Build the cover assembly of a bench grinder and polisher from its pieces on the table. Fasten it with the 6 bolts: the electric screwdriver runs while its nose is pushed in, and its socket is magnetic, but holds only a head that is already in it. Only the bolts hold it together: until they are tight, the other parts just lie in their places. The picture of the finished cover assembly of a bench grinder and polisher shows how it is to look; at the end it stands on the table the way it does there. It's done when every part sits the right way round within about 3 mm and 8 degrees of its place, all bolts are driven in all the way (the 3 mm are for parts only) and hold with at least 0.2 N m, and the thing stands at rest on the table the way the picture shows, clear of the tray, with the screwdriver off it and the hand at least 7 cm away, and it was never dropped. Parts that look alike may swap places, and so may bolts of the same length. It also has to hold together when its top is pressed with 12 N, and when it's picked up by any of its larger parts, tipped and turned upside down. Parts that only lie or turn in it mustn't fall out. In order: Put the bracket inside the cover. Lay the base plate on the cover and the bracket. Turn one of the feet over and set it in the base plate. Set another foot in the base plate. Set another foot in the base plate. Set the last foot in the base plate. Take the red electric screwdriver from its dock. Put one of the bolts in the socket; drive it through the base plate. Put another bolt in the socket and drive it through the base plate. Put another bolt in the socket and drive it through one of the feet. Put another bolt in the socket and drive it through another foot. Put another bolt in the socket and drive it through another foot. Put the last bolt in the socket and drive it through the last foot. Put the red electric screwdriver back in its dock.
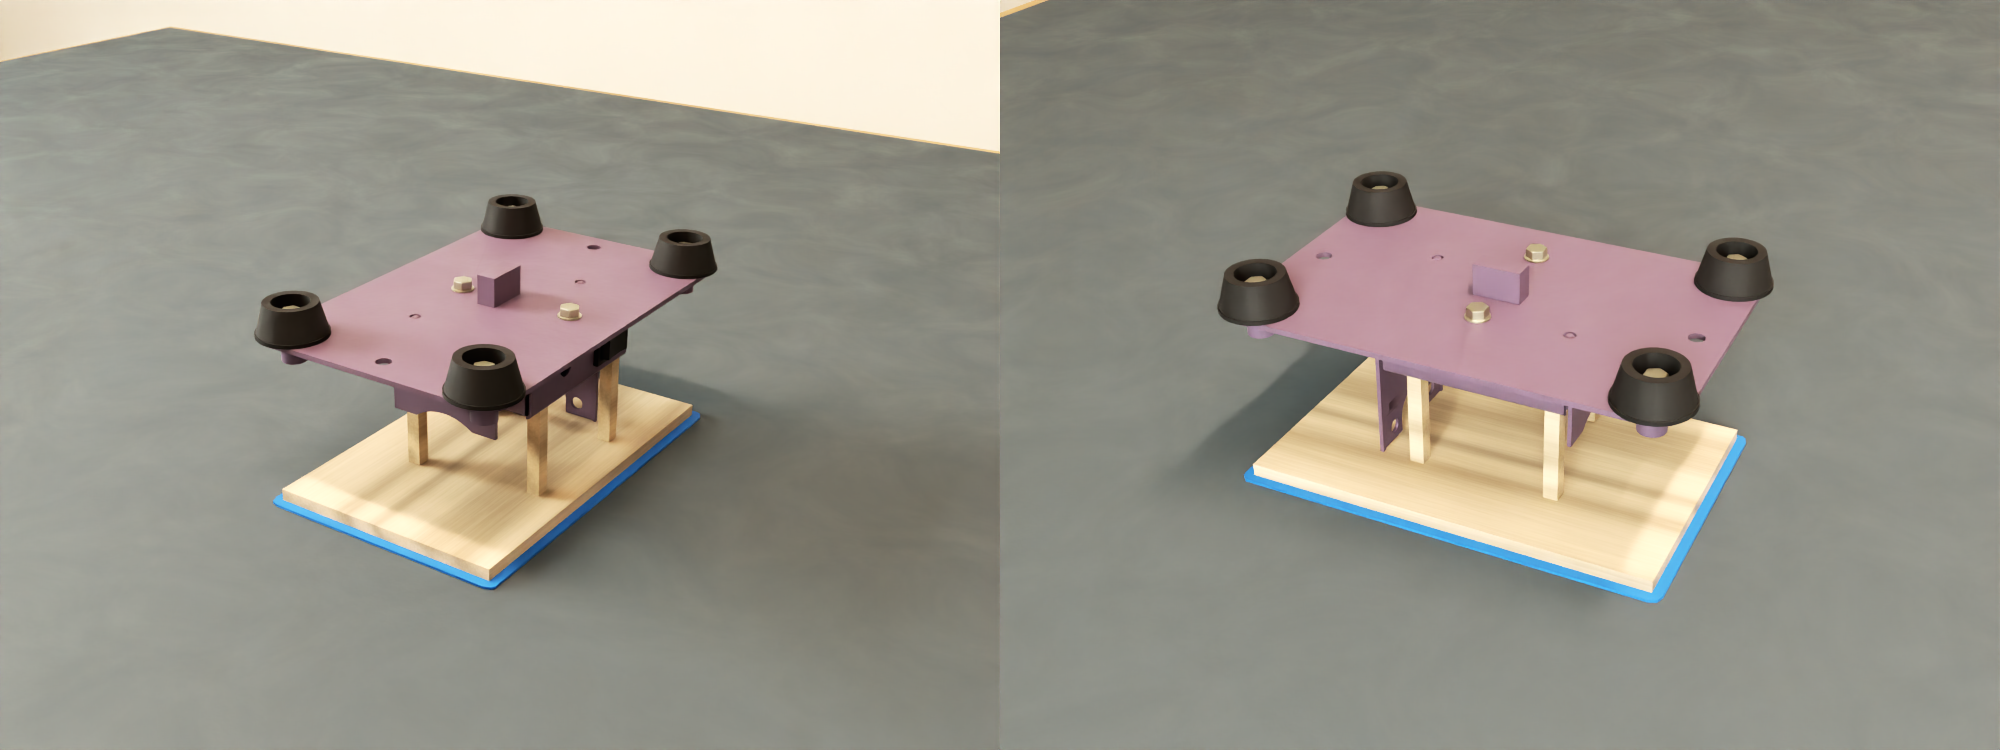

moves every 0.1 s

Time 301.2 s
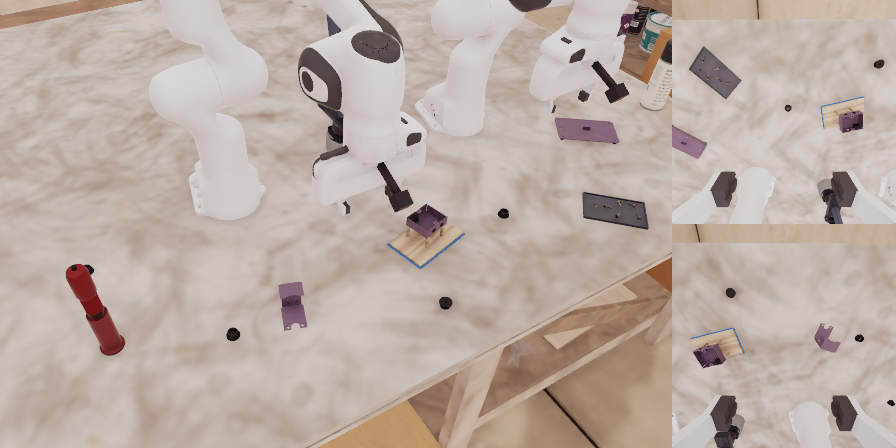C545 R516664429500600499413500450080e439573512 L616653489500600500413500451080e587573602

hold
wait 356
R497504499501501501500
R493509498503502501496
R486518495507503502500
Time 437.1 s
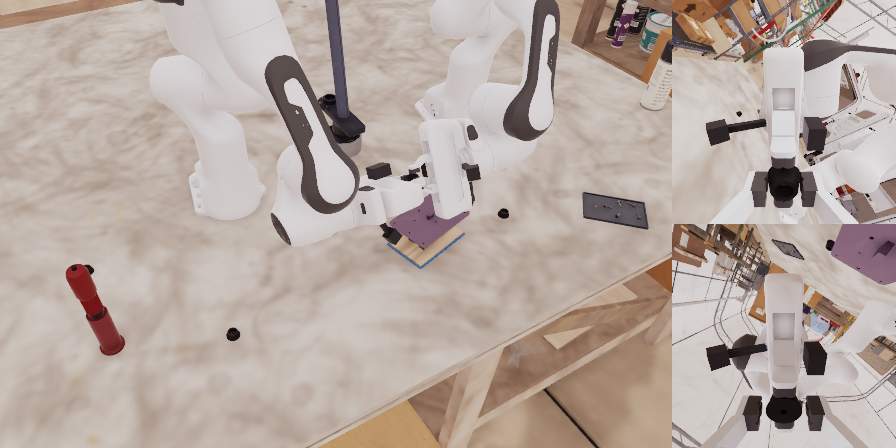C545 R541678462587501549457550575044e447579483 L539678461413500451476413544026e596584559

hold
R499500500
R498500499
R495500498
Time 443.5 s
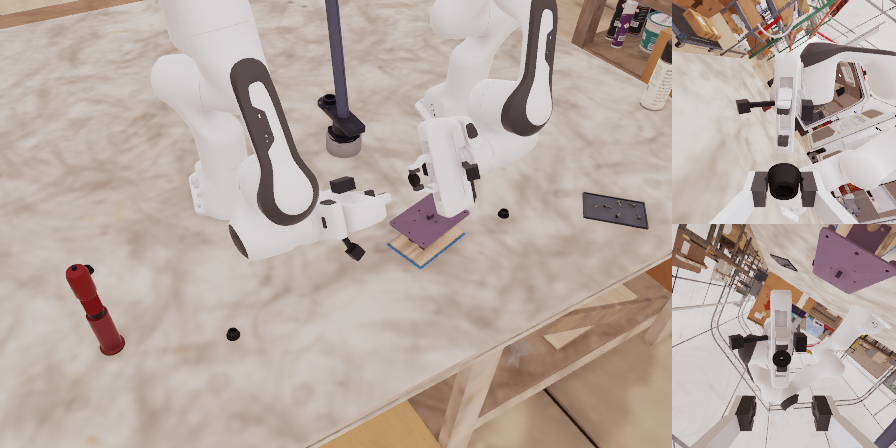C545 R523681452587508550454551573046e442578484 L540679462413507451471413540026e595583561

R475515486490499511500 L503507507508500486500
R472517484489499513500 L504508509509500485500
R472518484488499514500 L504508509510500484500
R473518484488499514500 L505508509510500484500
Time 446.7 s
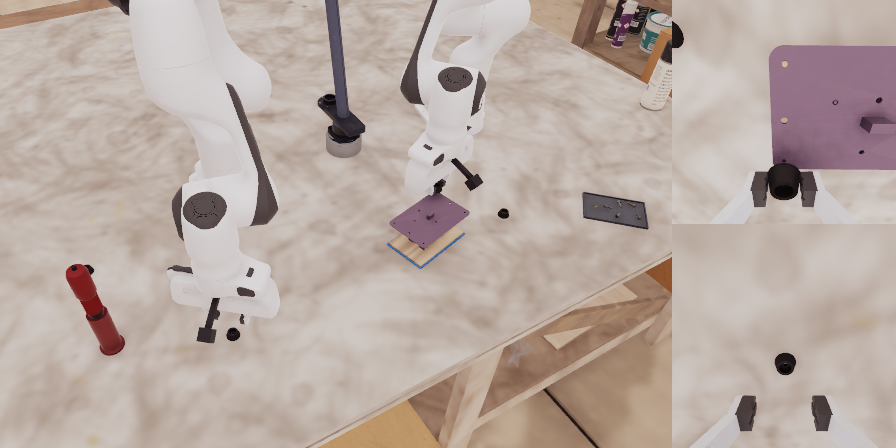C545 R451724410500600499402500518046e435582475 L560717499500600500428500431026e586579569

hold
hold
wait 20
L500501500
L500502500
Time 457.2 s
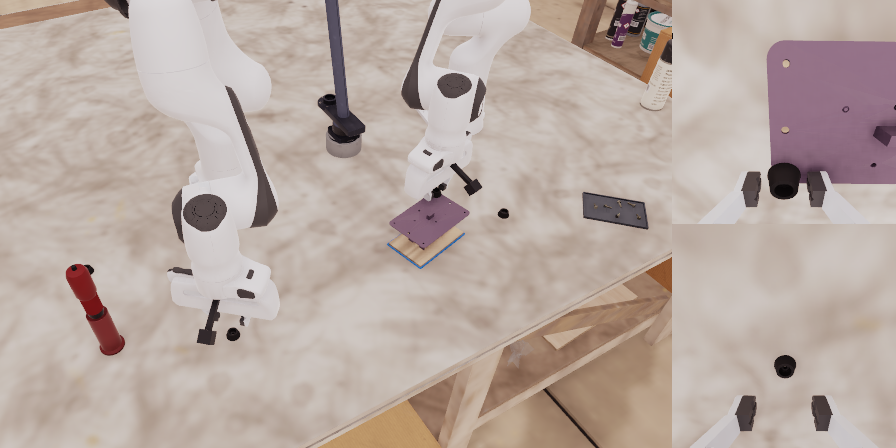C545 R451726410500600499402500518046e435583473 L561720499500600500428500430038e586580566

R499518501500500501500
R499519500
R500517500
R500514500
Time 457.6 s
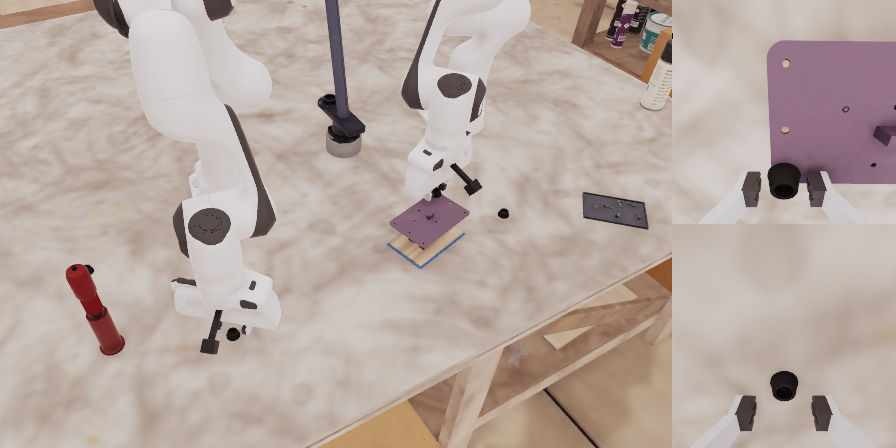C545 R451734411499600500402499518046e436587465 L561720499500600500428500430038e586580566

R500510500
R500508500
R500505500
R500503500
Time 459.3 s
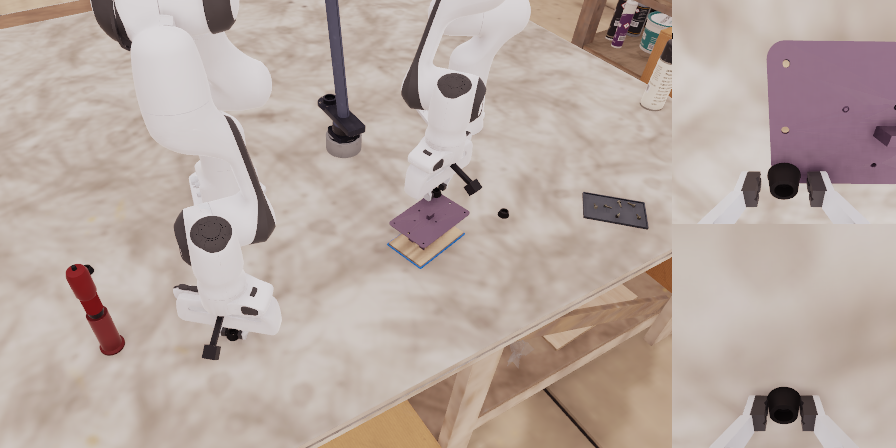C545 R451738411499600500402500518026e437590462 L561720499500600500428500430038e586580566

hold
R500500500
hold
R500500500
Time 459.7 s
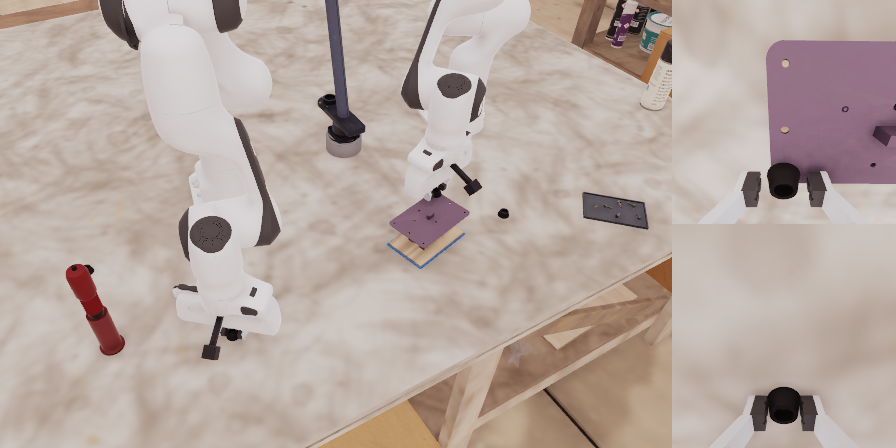C545 R451738411499600500402500518026e440590462 L561720499500600500428500430038e586580566

hold
R500500500
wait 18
R500498500 L500499500
R500495500 L500497500
R501489500 L500492500
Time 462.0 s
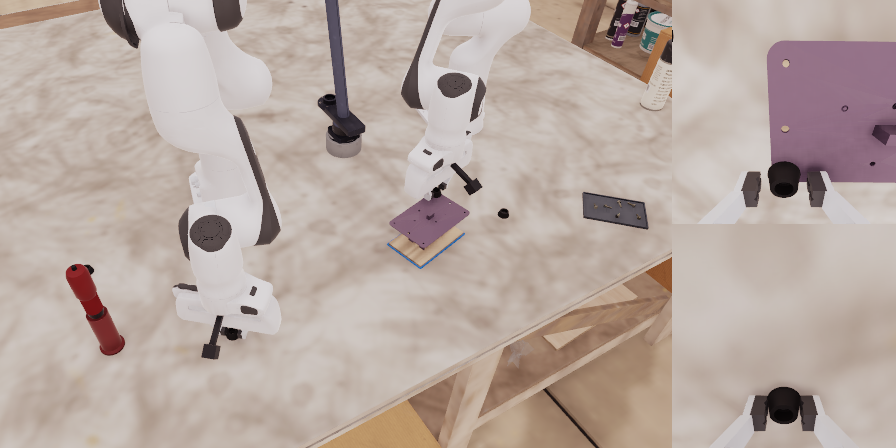C545 R451737411499600499402500518026e440589463 L561720499500600500428500431038e586580567

R502483501 L500488500
R509478504 L502481500
R518475508 L507475501500500500504
R526476512 L520478501
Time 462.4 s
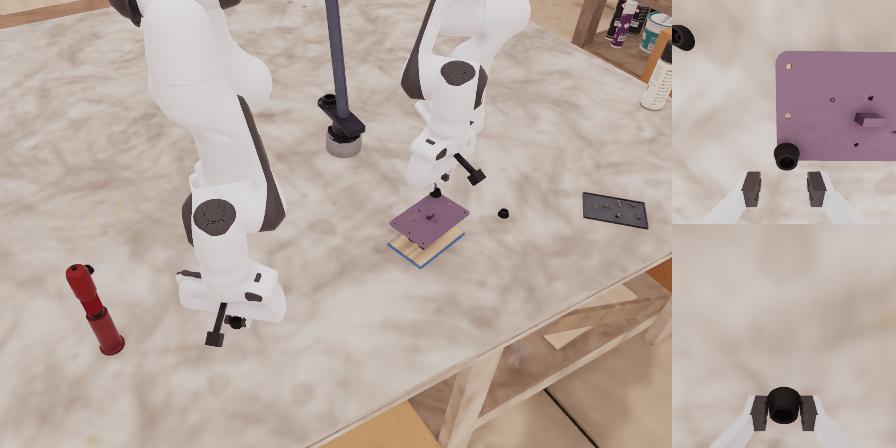C545 R455728413500600499402500518026e440583472 L562712500500600500428500430042e586577575

R530480513 L535486503500500500504
R536484517 L545494503
R542485520 L545497501
R545487522 L545502502
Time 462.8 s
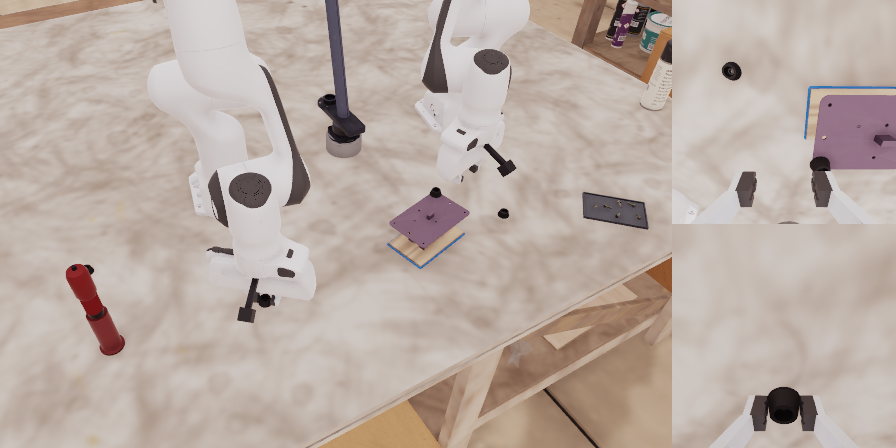C545 R467721419499600499402499518026e444578483 L577708501499600500428499431046e589575582

R545488521 L545506503
R544490521 L545511504
R543490521 L543515504
R542491521 L539515503
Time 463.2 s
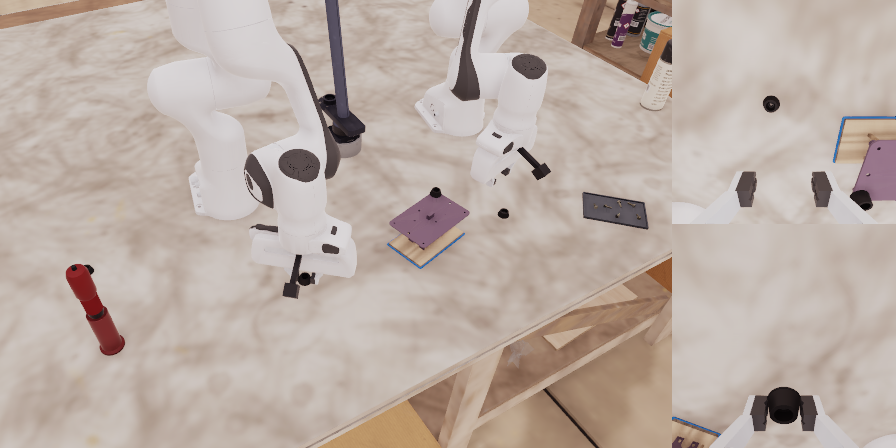C545 R489715430499600499402499518026e448577490 L598712502499600500428499431046e593576579

R542491520500499499500 L533512503
R542492520 L523509502
R542492520 L514506501
R541492520501500499500 L507504500
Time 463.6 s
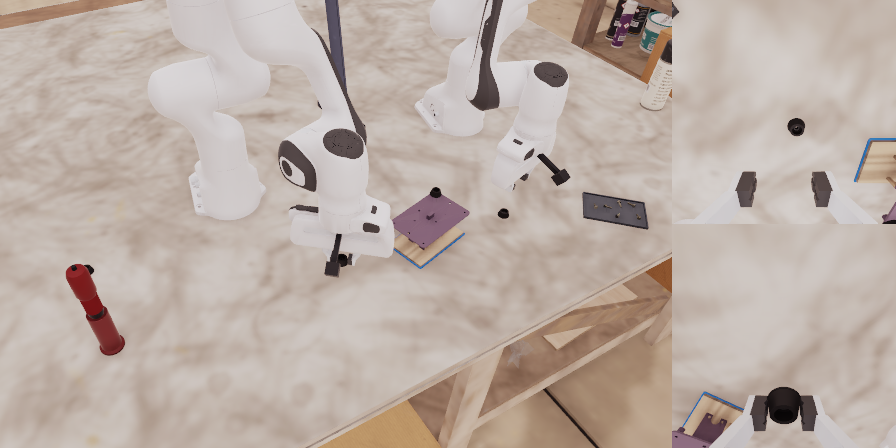C545 R507711439499600499402500518026e451576494 L609716504499600500428499431046e597577575

R541492520
R543491520 L500500500500500499500
R545490521500499499500
R547491521
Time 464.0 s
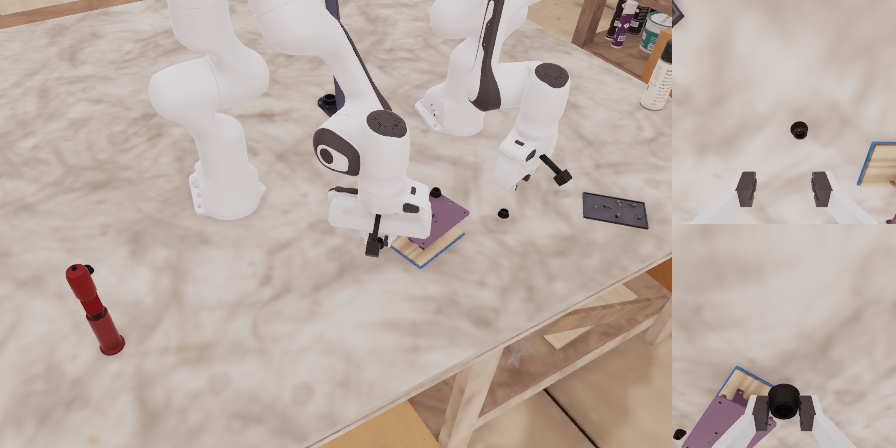C545 R526707448500600499402500518024e455577494 L610717504500600500428500430046e597577574

R546495519500500499500
R541501518
R535505516
R527511513
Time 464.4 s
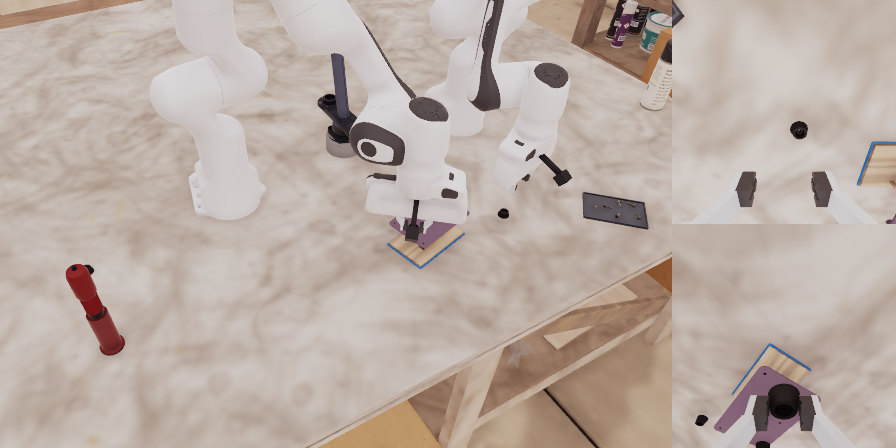C545 R544707457500600499402501518024e462580490 L610717504500600500428500431046e597577575

R520516509
R512518504
R504517501
R500513500
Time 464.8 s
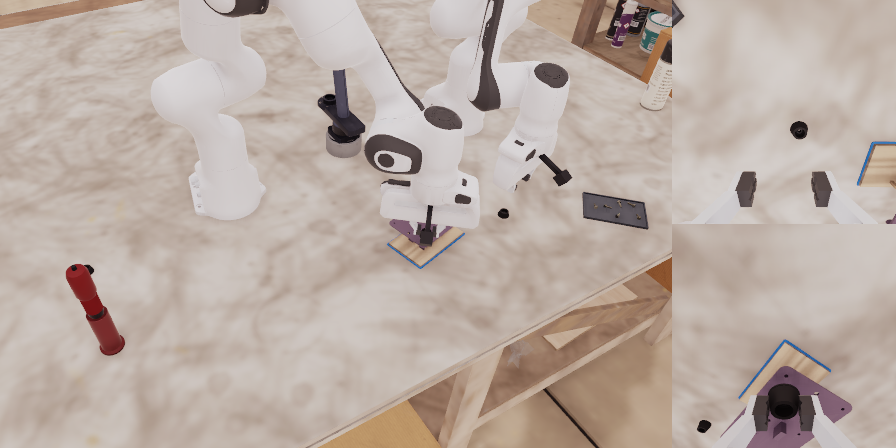C545 R550714459501600499402501518024e468585485 L610717504500600500428500431046e597577575

R499508500
R499503500
R499501500
hold
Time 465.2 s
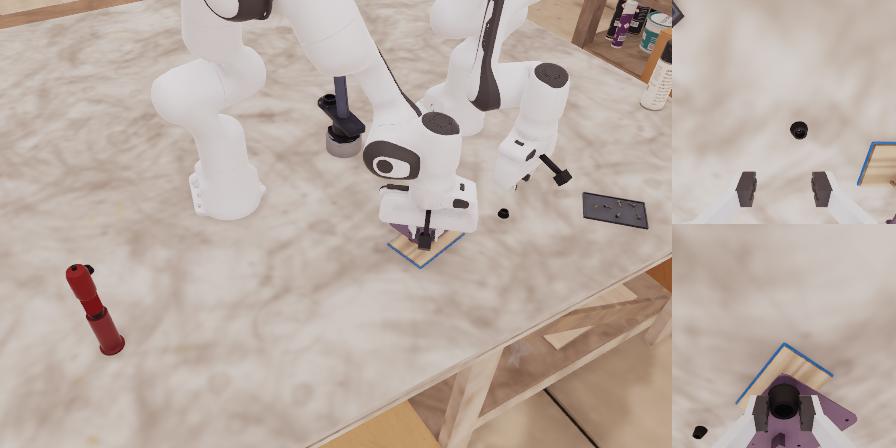C545 R549716459501600499402501518024e469585484 L610717504500600500428500431046e597577575

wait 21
R500501500
R500502500
R500504500
R500505500
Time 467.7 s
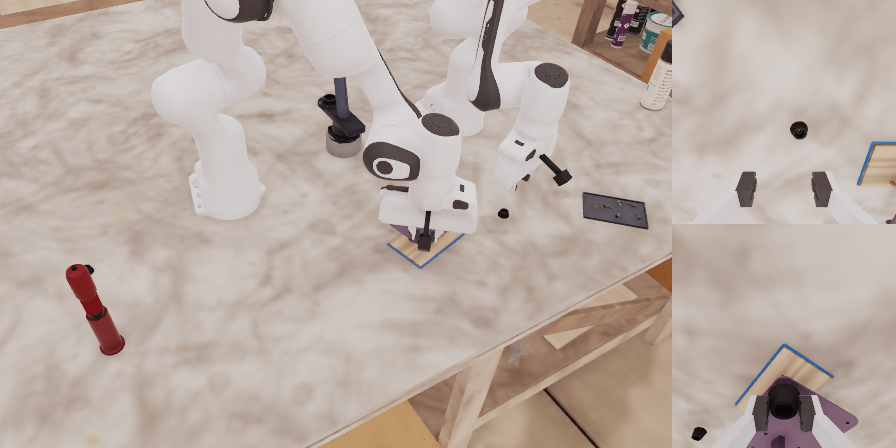C545 R549717459501600499402501518024e470586484 L610717504500600500428500431046e597577574

R500505500
R500504500
hold
hold
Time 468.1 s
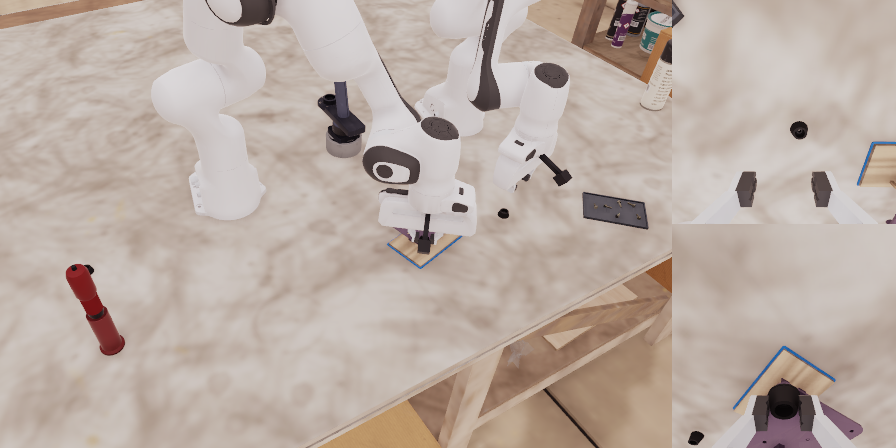C545 R549719459501600499402501518024e471587483 L610717504500600500428500431046e597577575

hold
R500501500500500500514
hold
hold
hold
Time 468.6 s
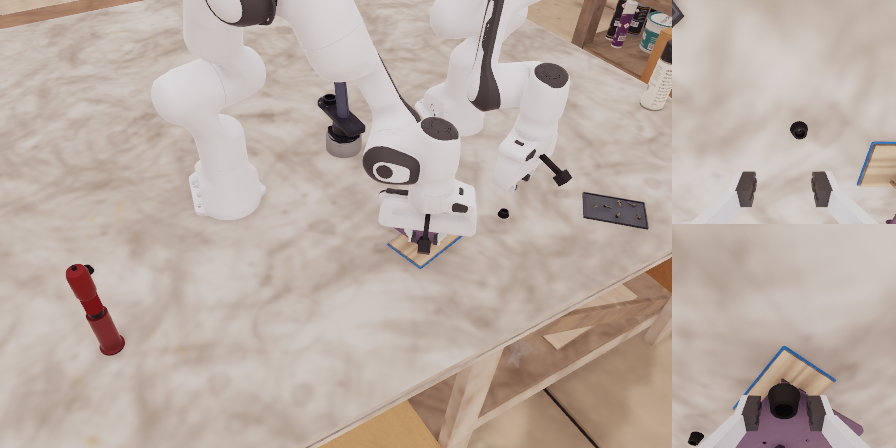C545 R549719459501600499402501518038e471587483 L610717504500600500428500431046e597577574

hold
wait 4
Re504499508
hold
R500499500
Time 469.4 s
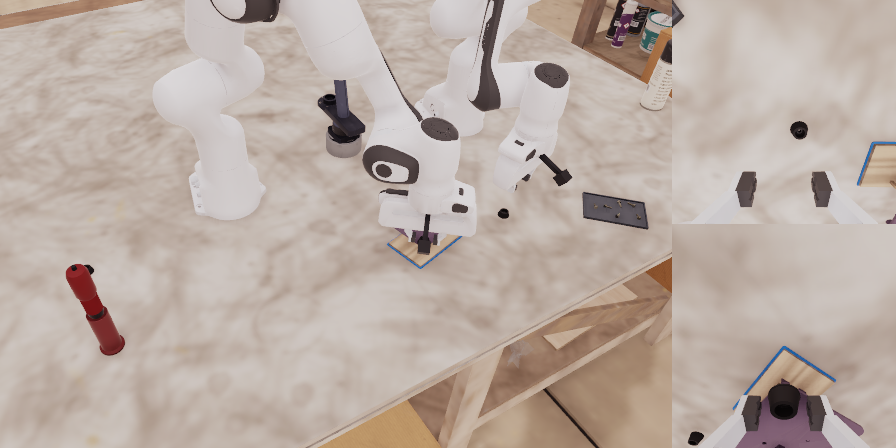C545 R550719459501600499402501518038e472586485 L610717504500600500428500431046e597577574

hold
hold
hold
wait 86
R500499500 L496506498
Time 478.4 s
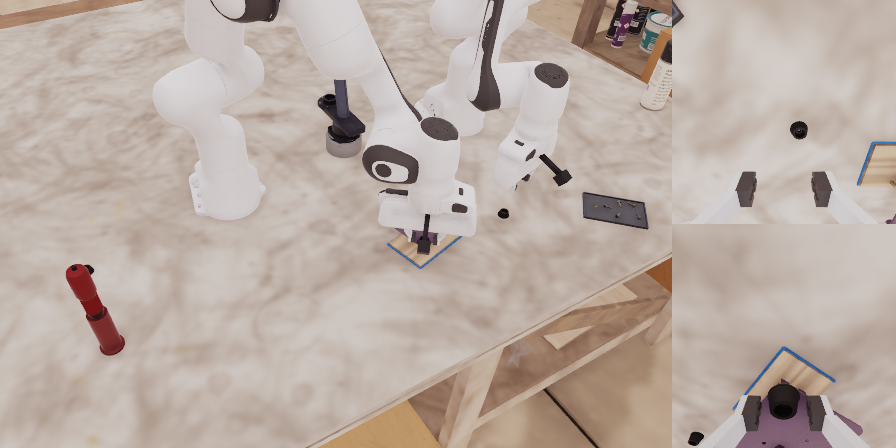C545 R549719459501600499402501518038e472586485 L610717503500600500428500430046e597577574

R500496500 L491513495
R500491500 L489517493500500500500
R499485500 L490517492
R495479499 L493512495
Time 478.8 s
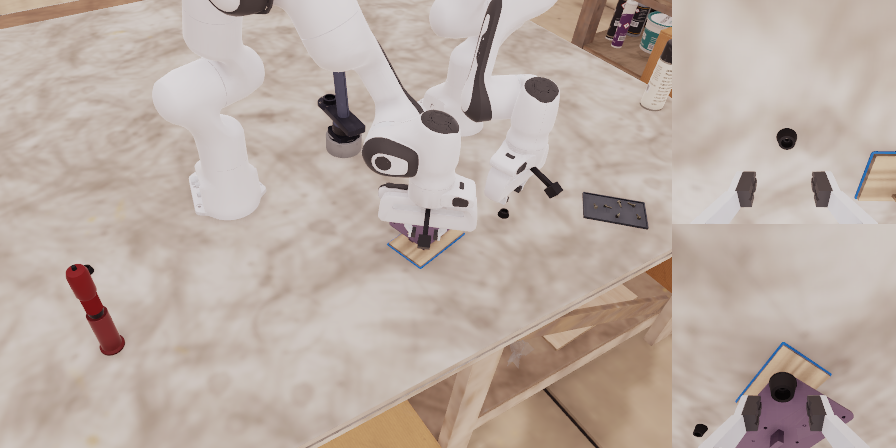C545 R549714459501600499402501518038e470585487 L605724500500600500428500430046e598580566

R489475497500500500504
R476477494500499500500
R461482490500498500500
R453487488500497500500
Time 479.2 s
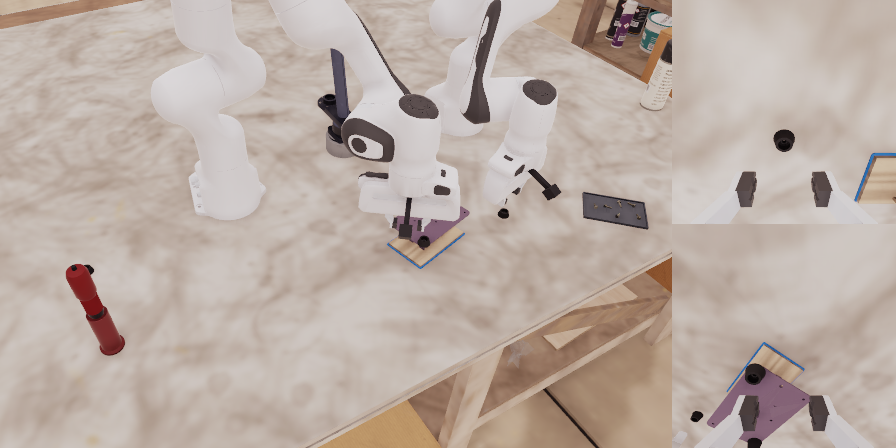C545 R536705456502600499401502516042e459578494 L605724500500600500428500430046e598581565

R452490487 L500500500
R452490487500498501500
R452489487500498501500
R452489487500498501500
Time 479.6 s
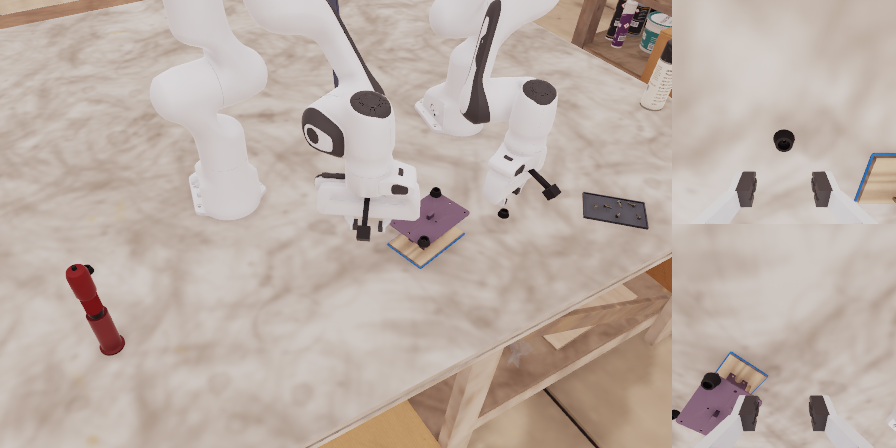C545 R515701450502600499401502512042e448574505 L605724500500600500428500430046e598581565

R452489487501498501500
R453489488500498501500
R452488488500498501504
R451489487500498501500
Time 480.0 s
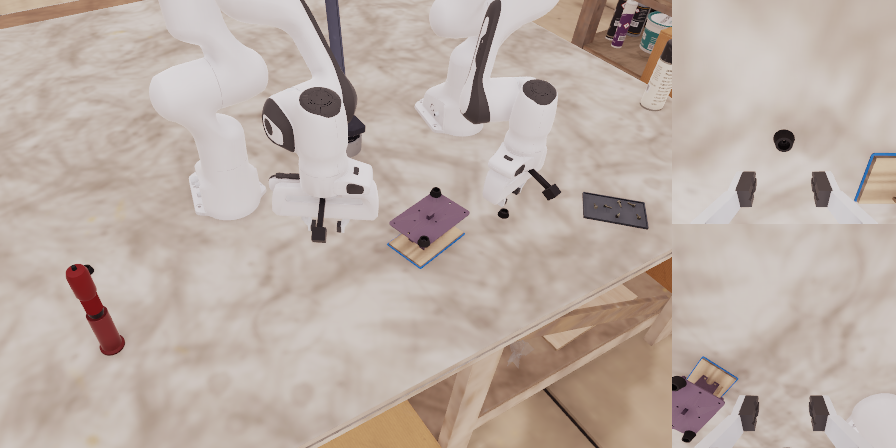C545 R495696444502600499400502508042e437573515 L605724500500600500428500430046e598581565

R451490487500498501500
R451491488500498501500
R451490488500498501500
R451489489500498501500
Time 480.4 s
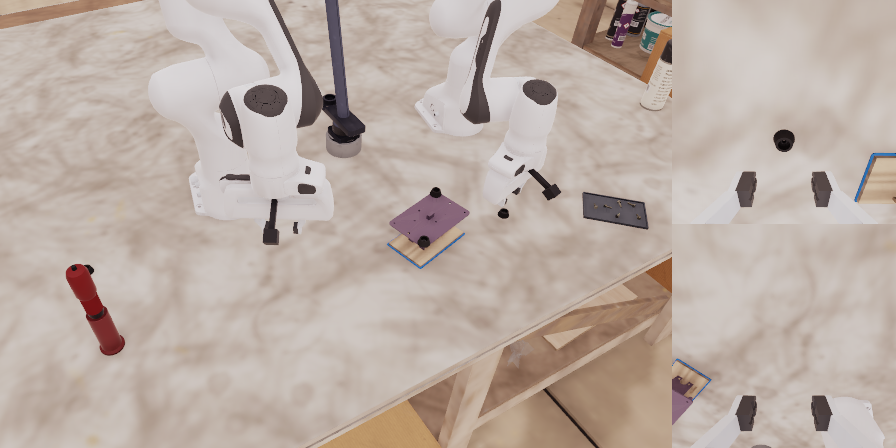C545 R474691439502600499400502505046e429574525 L605724500500600500428500430046e598581565

R451489489500498501500
R451489489500498501500
R452488488500498501500
R451488487500498501500
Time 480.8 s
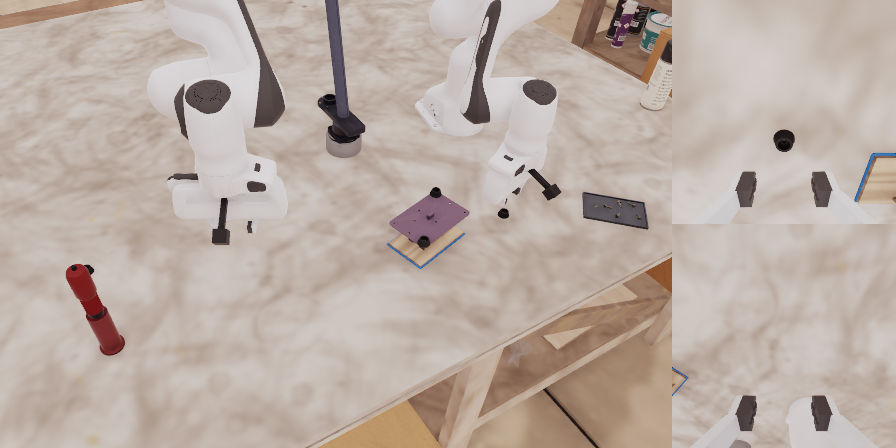C545 R453686433502600499400502501046e425576532 L605724500500600500428500430046e598581565

R450488486500498501500
R450489486500498502500
R450490487500498502500
R451494490500498501500
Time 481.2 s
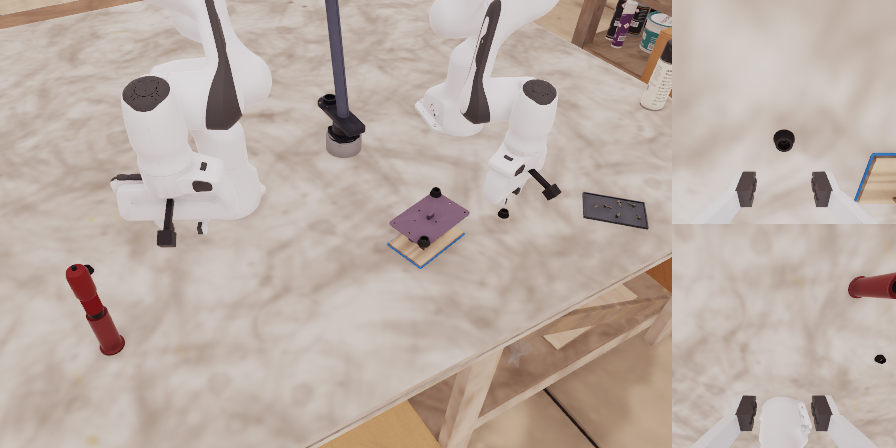C545 R431682428502600500400502497046e425577534 L605724500500600500428500430046e598581565

R452499494
R455506500499499501500
R459513505499498501500
R462521511500498501500
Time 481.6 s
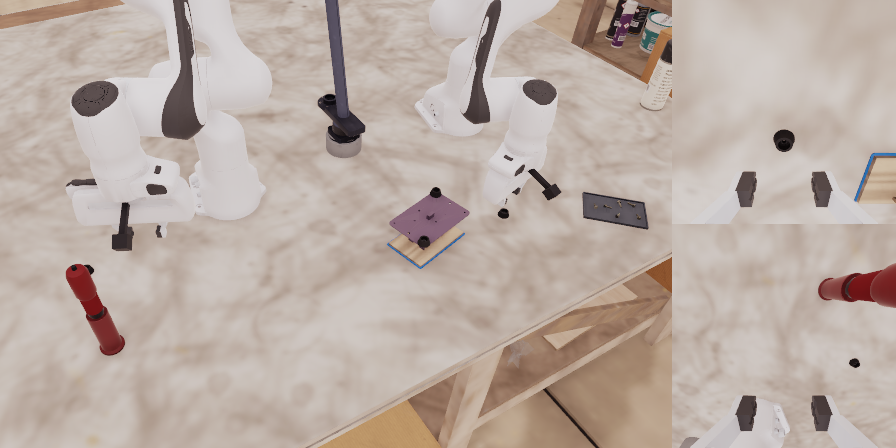C545 R413686428502600499400502494046e425576532 L605724500500600500428500430046e598581565

R463526516500498502500
R463528518500498502500
R462529519500498501500
R461530519500498501500
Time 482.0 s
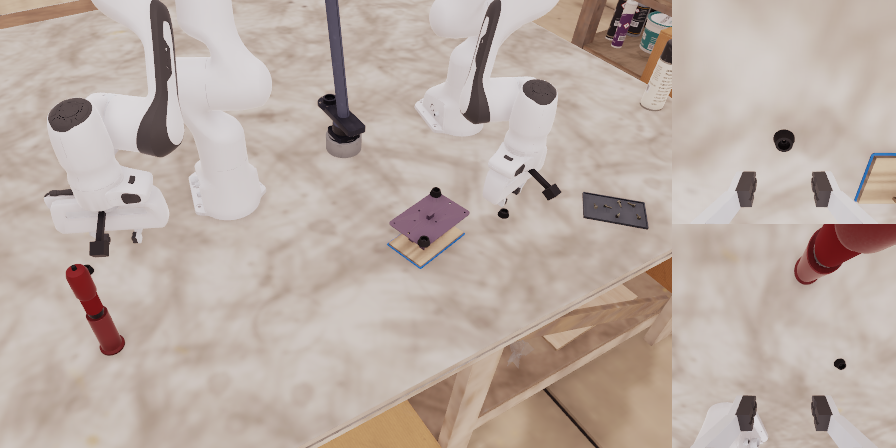C545 R397698436501600500400501490046e424575526 L605724500500600500428500430046e598581565

R461530519500498501500
R461531519500498501500
R461531519500498501500
R465528518500498501500
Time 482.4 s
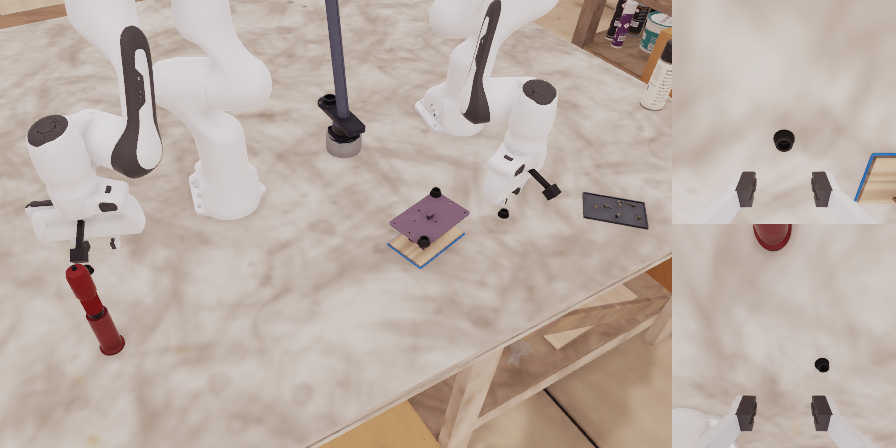C545 R380711444502600500401502486046e421574511 L605724500500600500428500430046e598581565

R469524515
R470522513500499502500
R470522513500499502500
R471522513500499502500e499514449
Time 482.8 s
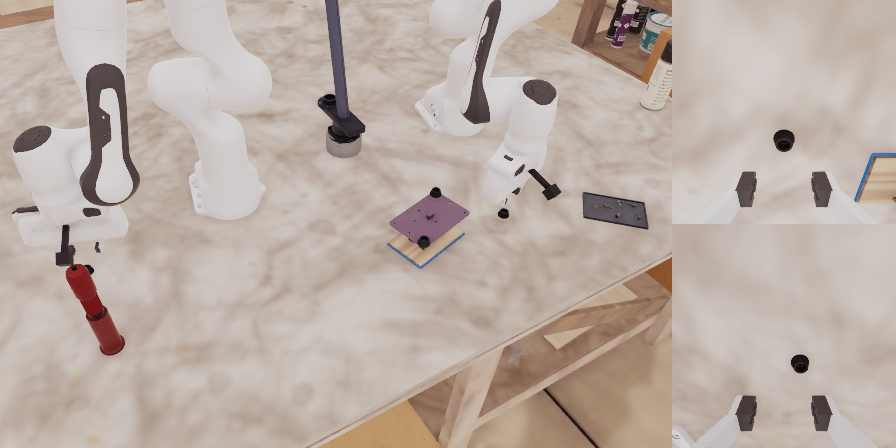C545 R368720450501600499401501484046e422577491 L605724500500600500428500430046e598581565

R478518510501499501500
R487512506
R494506502500500501500 L500500500
hold
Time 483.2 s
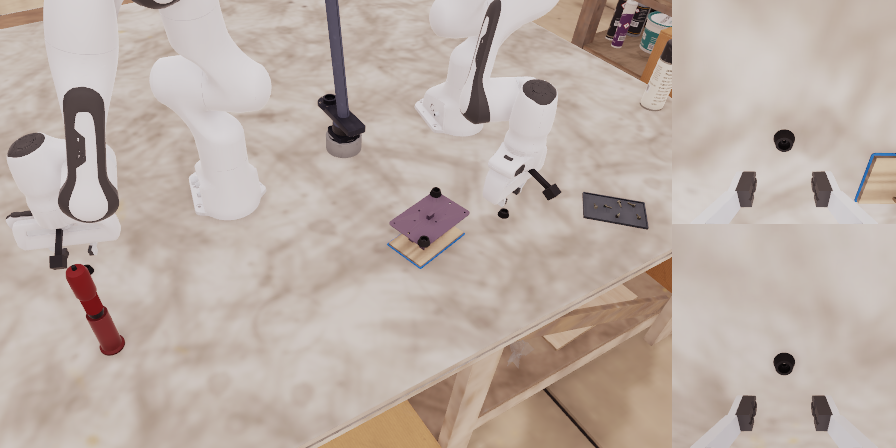C545 R363724452501600499401501483046e419580481 L605724500500600500428500430046e598581565

hold
hold
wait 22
L500502500
L500506500
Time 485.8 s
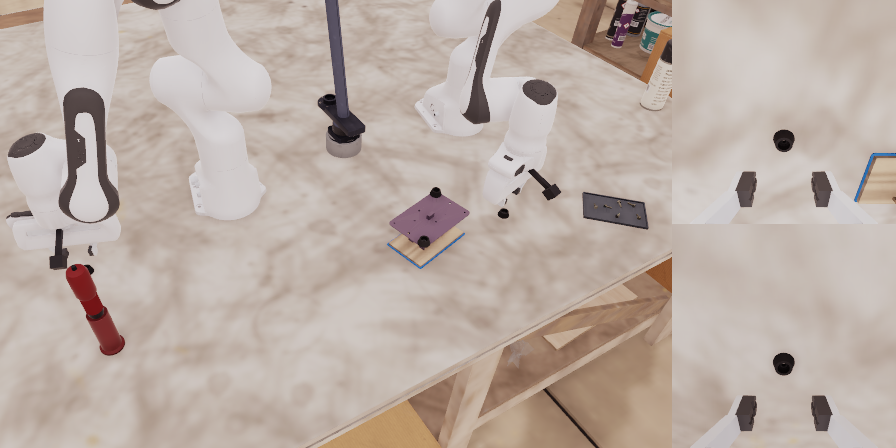C545 R363724452500600499401500483046e419580481 L605724500500600500428500430046e598581565

L499511500
L499515501
L500518501
L500519500
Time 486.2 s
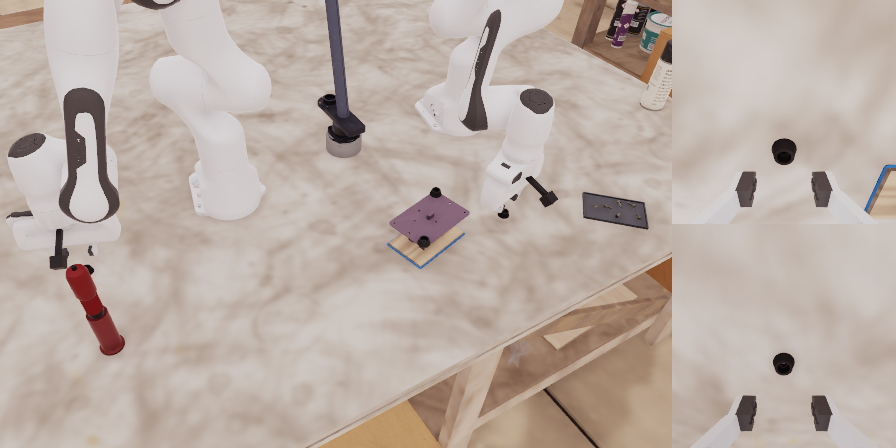C545 R363724452500600499401500483046e419580481 L605731500500600500428500430046e599584559

L500517500
L500513501
L500509500
L500506500
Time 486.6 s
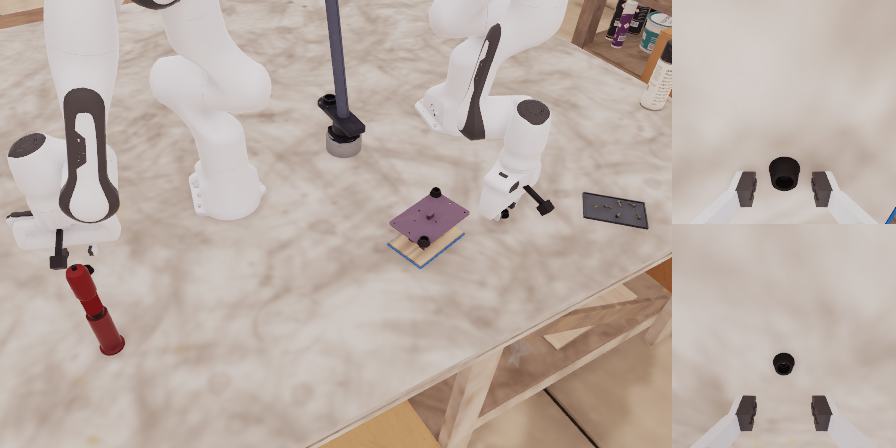C545 R363724452500600499401500483046e419580481 L605737500500600500428500430046e600588553

L500504500
L500502500
L500501500
L500501500500500500468
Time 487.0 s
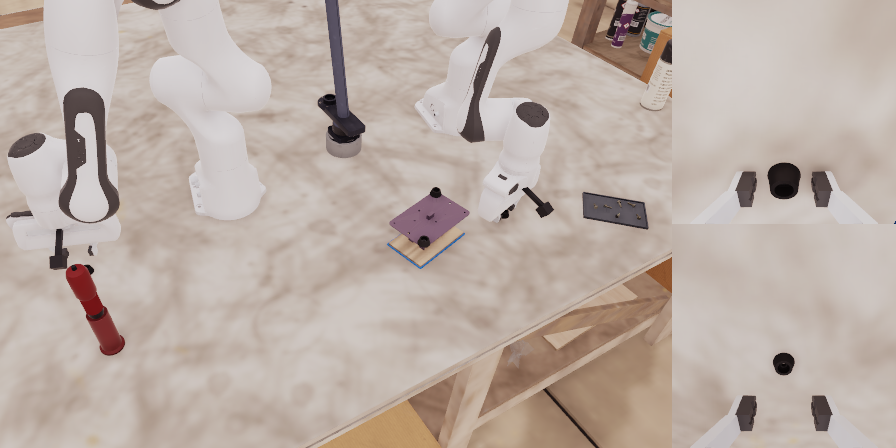C545 R363724452500600499401500483046e419580481 L605738500500600500428500430046e600589552

hold
hold
hold
hold
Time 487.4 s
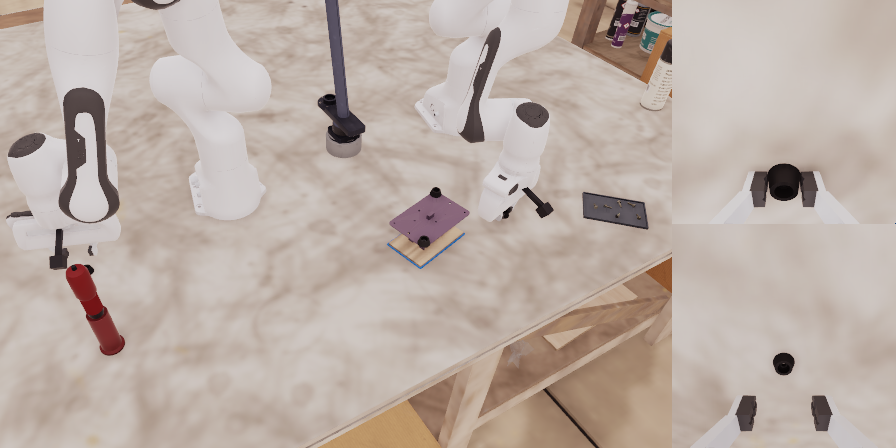C545 R363724452500600499401500483046e419580481 L605738500500600500428500430027e600589552

hold
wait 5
Le493500500
hold
hold
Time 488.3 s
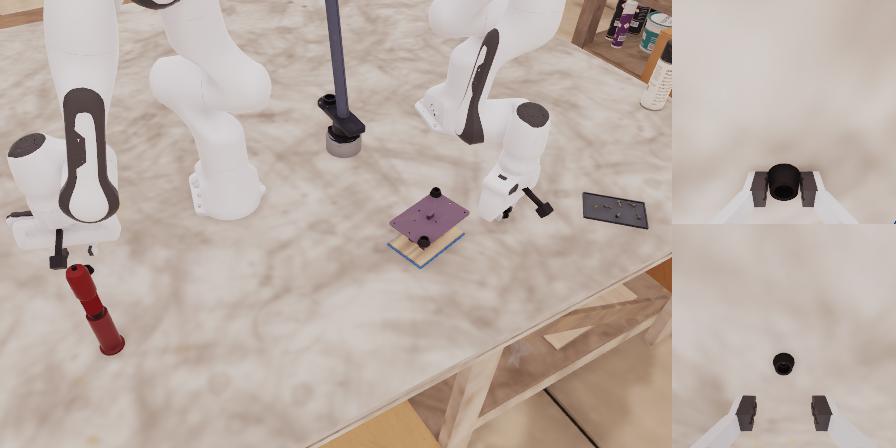C545 R363724452500600499401500483046e419580481 L605738500500600500428500430027e599589551

hold
hold
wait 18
L500499500
L500497500
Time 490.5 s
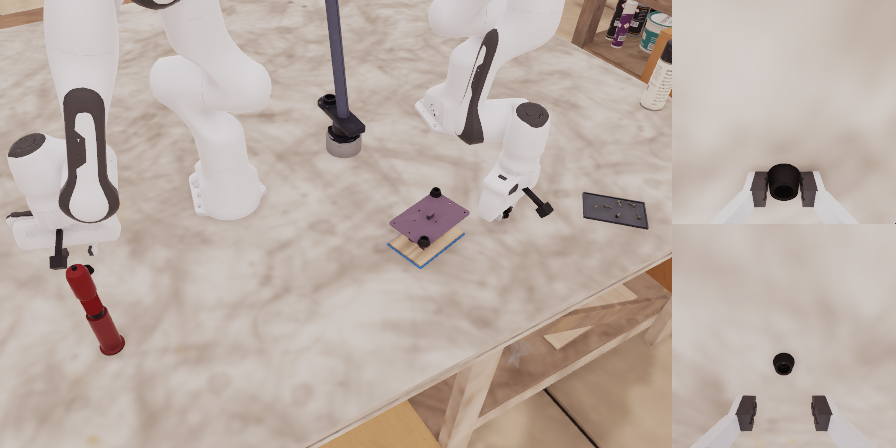C545 R363724452500600499401500483046e419580481 L605738500500600500428500430027e598589552

L499493500
L499487500
L499480500
L496471498
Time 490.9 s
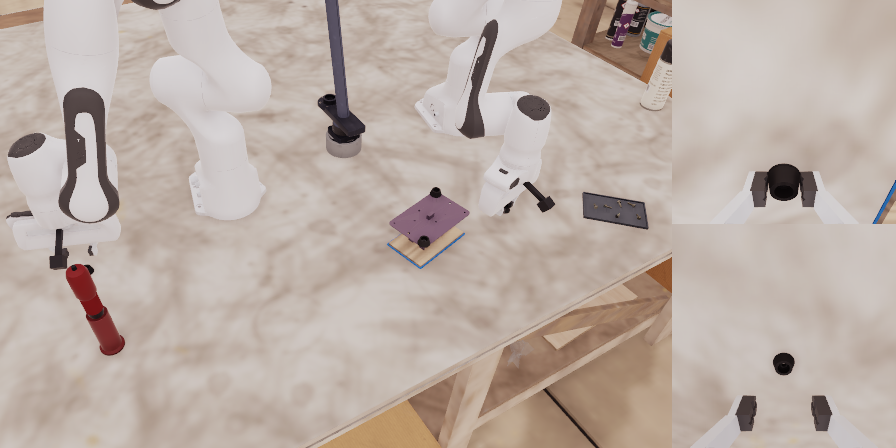C545 R363724452500600499401500483046e419580481 L604732501500600500428500430027e597585557

L492464496
L488458493
L484457490
L479462488
